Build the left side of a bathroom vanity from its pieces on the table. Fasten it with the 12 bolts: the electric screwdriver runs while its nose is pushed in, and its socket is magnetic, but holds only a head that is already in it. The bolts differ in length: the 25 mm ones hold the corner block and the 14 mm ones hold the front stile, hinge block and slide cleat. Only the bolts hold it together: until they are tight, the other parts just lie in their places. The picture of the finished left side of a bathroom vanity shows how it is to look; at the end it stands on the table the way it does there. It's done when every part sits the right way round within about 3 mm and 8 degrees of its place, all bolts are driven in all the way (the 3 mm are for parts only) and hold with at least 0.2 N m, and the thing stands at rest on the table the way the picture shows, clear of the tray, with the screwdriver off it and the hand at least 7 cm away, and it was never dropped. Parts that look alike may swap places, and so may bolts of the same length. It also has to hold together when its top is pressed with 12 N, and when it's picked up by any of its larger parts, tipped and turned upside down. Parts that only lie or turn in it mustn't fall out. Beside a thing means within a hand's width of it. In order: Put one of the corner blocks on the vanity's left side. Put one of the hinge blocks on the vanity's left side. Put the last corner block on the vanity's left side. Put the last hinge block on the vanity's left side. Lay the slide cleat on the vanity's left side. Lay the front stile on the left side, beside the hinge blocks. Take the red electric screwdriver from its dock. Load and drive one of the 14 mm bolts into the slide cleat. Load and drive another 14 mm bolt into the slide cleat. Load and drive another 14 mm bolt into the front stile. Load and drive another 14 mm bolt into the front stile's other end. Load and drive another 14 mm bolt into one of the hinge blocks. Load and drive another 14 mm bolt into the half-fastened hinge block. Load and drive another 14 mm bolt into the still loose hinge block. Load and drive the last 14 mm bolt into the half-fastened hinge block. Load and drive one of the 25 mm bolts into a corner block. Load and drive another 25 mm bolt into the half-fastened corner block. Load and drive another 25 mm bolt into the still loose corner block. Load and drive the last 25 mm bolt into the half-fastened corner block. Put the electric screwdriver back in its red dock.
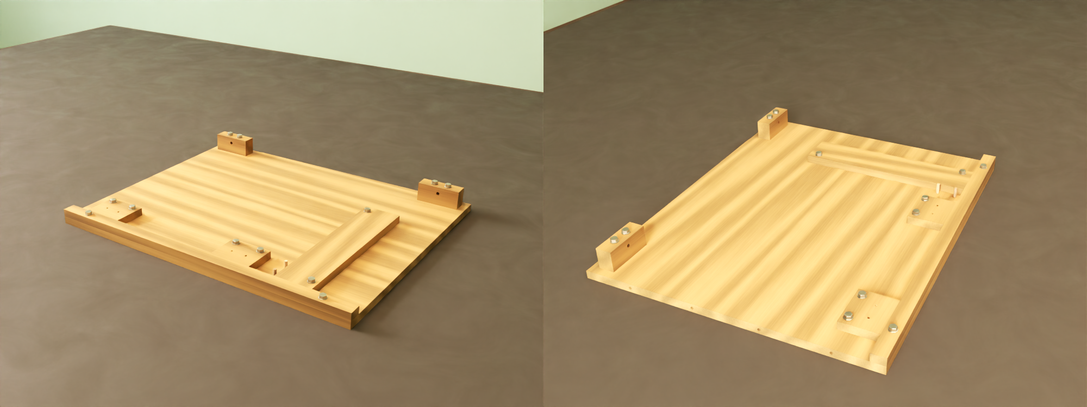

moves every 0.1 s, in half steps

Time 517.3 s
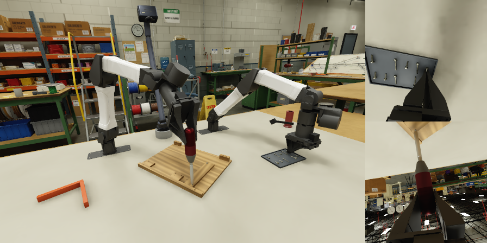C519 R503557361542556428585504553035 L612599414499600500594501534001

R513466489
R509470489492502490500
R504478488495502491500
R504488494496502495500
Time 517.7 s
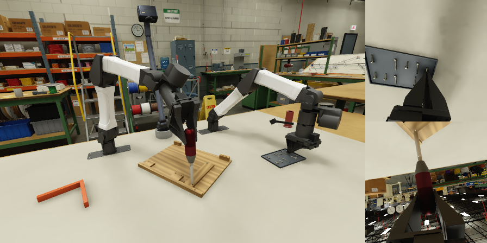C519 R503557361542556429585504553035 L612599414499600500594501534001

R499500498499500498500
R492518501504500505500
R488536508508500510500
R480554515512500517500
R468574519516498524500
R458592527521498531500
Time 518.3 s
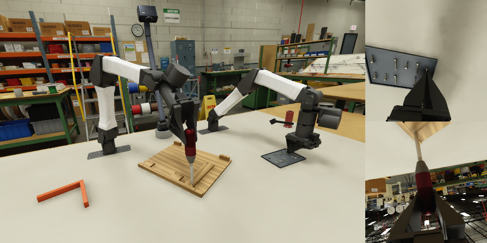C519 R503558361542557429585504553035 L612599414499600500594501534001

R451608537525498536500
R445614537528498539500
R443616538528498541500
R446616541
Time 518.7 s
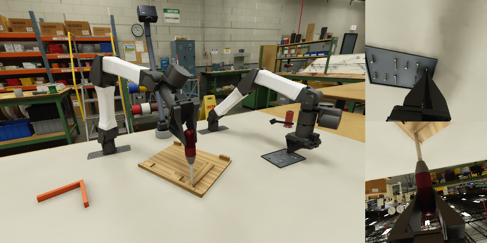C519 R503558362542557429585504553035 L612599414499600500594501534001

hold
R446618541
hold
R445618544
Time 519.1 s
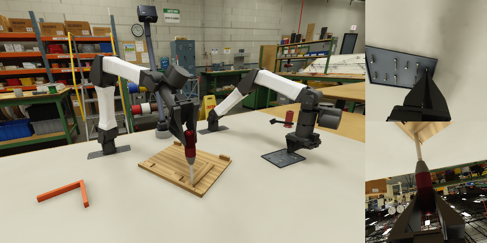C519 R502559361541557429585504553035 L612599414499600500594501534001

hold
R442618541529496543500
hold
hold
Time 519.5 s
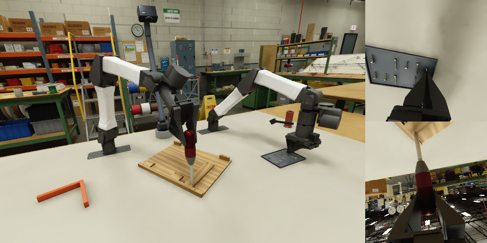C519 R502559362541557429585504553035 L612599414499600500594501534001

R442620542
hold
R443622544
hold
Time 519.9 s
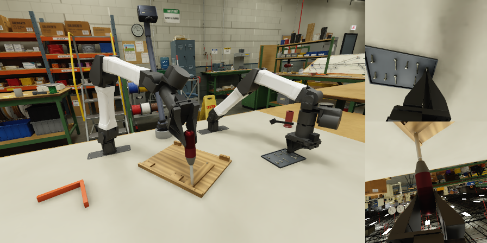C519 R503559362542557429585504553035 L612599414499600500594501534001

R441622543530496545500
hold
R439624544
hold
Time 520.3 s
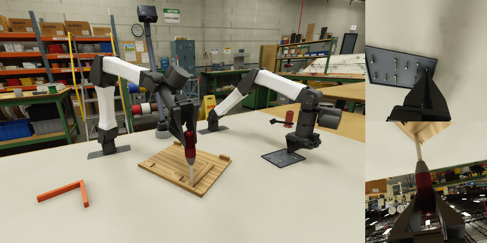C519 R503559362542557429585504553035 L612599414499600500594501534001

R437626544532496546500
hold
R440626547
R439628550532494546500
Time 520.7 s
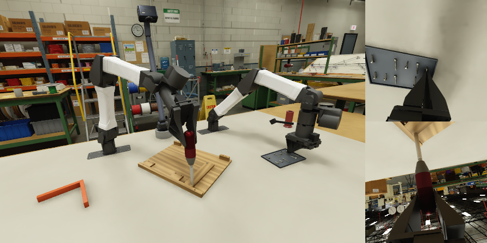C519 R502559362541557429585504553035 L612599414499600500594501534001

R436630549533494548500
hold
R434632549
R434634549
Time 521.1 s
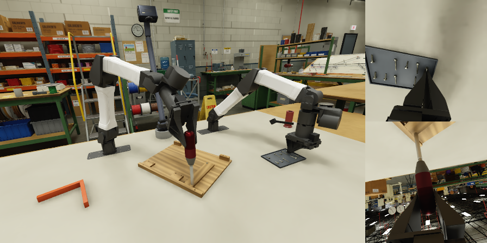C519 R502560361541557429585504553035 L612599414499600500594501534001

R433636552534494550500
hold
R430638549536496551500
R429640551
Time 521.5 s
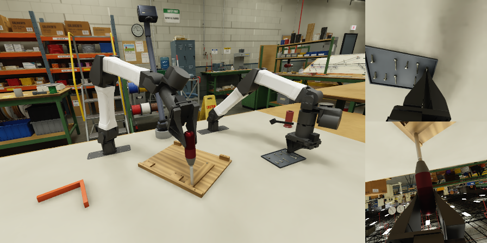C519 R502560361541558429585504552035 L612599414499600500594501534001

R430640555536494551500
R427642554
R427644554537494553500
R426646556
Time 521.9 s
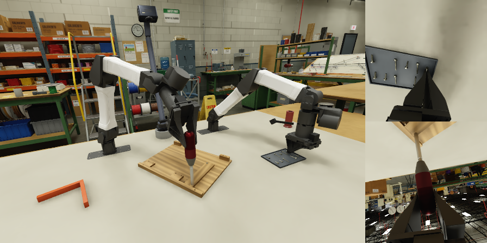C519 R502560361541557429585504553035 L612599414499600500594501534001

R427646558
R424646557537494555500
hold
R424646555
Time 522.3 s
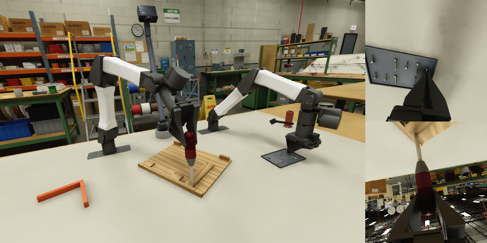C519 R503560362542558430584505554035 L612599414499600500594501534001

hold
hold
hold
hold
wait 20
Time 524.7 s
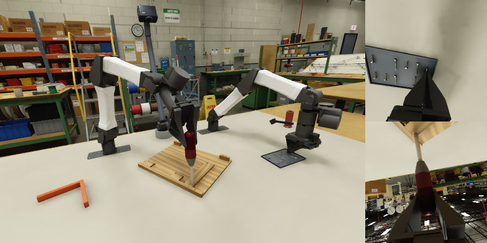C519 R503560362542558430584504554035 L612599414499600500594501534001

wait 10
R425640554536496551500
R448604539528496541500
R473562522520496527500
R487538511515498518500
R497520505508498510500
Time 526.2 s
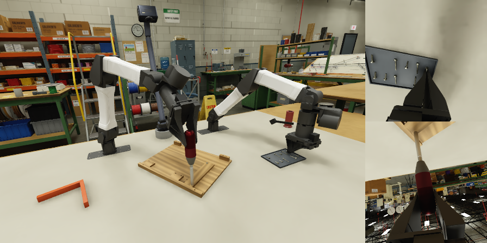C519 R503559361541557429585504553035 L612599414499600500594501534001

R501500502502498499500
R501482496499500490500
R497474499497500484500
R493472498492500477500
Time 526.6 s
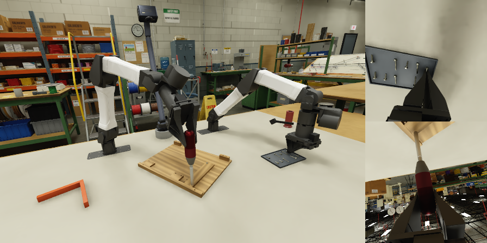C519 R502558361542557429585502553035 L612599414499600500594501534001

R483472499492500471500
R475474500490500465500
R470476499491500461500
R466478501490500459500
